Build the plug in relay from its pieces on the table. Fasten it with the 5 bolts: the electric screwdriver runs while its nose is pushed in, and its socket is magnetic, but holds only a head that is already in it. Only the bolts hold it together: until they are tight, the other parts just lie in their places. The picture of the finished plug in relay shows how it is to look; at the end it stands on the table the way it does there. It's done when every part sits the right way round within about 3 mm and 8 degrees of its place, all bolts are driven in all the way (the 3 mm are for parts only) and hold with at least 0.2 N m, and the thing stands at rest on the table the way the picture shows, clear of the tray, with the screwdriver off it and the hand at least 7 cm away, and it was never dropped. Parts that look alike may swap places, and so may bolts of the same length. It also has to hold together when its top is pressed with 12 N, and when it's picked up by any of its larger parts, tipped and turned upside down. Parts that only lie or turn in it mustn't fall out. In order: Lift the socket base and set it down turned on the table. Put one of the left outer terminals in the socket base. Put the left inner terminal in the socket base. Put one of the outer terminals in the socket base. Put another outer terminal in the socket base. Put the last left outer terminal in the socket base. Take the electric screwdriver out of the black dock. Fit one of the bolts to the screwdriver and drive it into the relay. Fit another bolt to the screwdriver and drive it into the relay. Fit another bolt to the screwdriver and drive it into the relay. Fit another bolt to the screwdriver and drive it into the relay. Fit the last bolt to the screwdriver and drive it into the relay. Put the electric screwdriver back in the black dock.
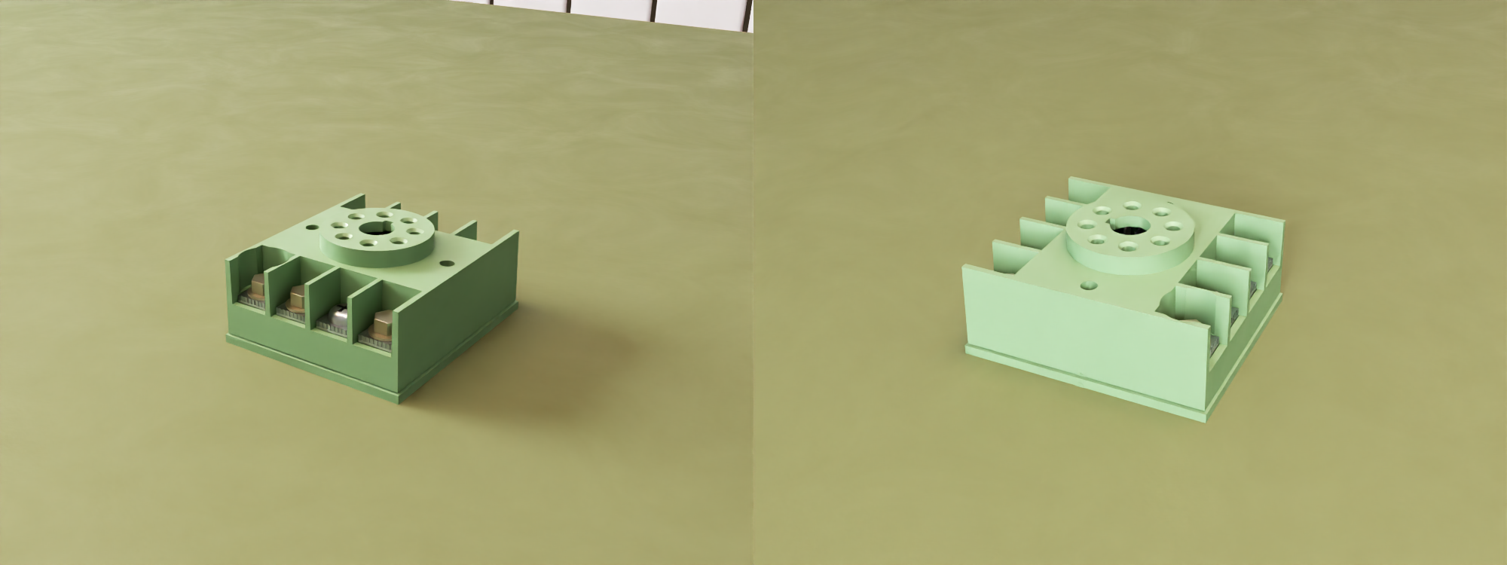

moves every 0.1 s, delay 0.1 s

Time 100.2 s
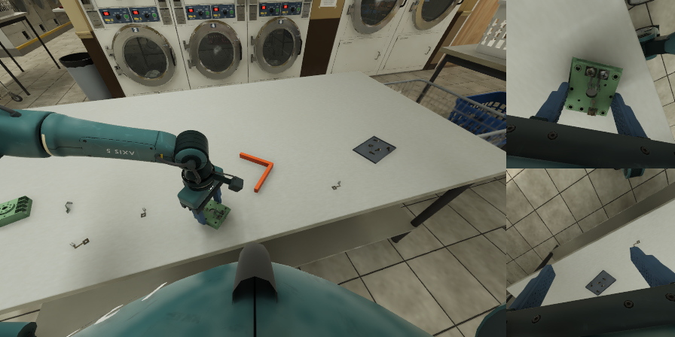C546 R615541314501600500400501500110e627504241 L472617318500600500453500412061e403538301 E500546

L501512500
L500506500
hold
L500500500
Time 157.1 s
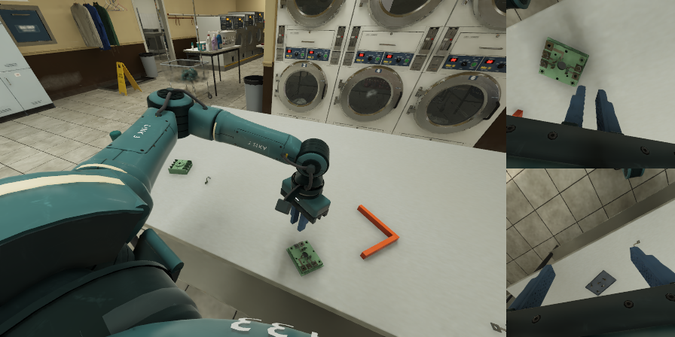C538 R643543221500600499423501563110e606506158 L529609328501600500442500582017e457540346 E539538

L483495515499470500500
L484496514499469500500
L486497513500469500496
L487497513500469500500
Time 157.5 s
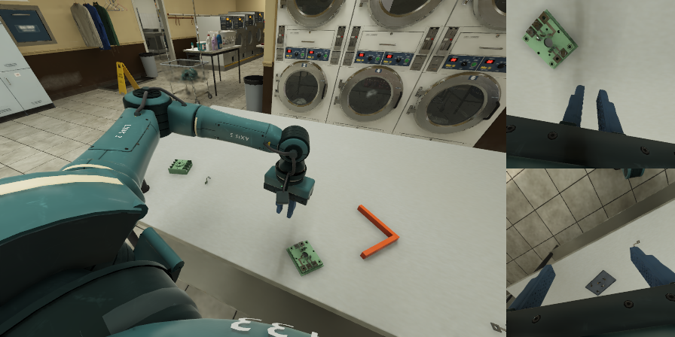C538 R642543221500600499423501563110e606506158 L522607335501600500412501548020e447540345 E539538

L487497512500469500500e486497497
Re499502501 L488497512500468500500
L489498511500467500500e488498497
L489498511499468500500
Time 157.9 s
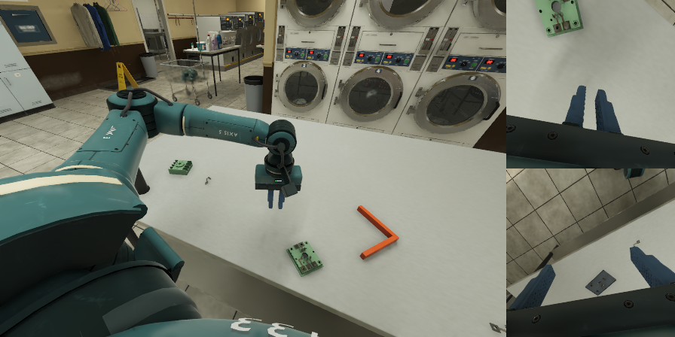C538 R643543221501600499423501563110e606506158 L516605341501600500400501501016e441540343 E539538

L489497511500468500500
L487500510499468500503
L488498510499468500500
L488498510500468500497
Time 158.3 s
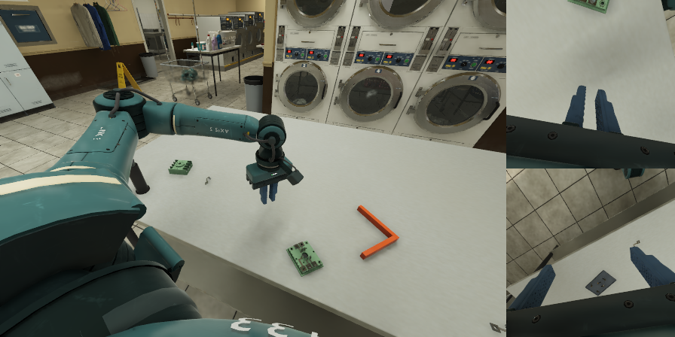C538 R642544221500600499423501563110e606506158 L511605345502600500412501453017e435540342 E539538

L489499510500467500500
L490499510499467499500
L489499510499468499500
L489500510499468500500
